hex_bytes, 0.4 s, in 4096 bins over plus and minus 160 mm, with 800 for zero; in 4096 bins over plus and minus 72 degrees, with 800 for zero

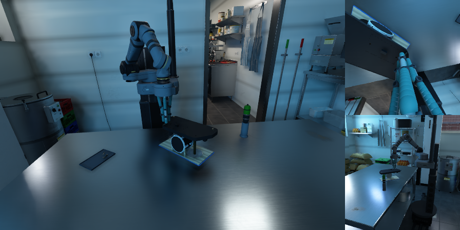R -51 351 814, 0 100 0, -84 0 -54, 17. Base. Camera 512, -2 37 93, 100 5 0

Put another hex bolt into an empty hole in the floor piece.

80581A85E7FF7F9850DDC800800800
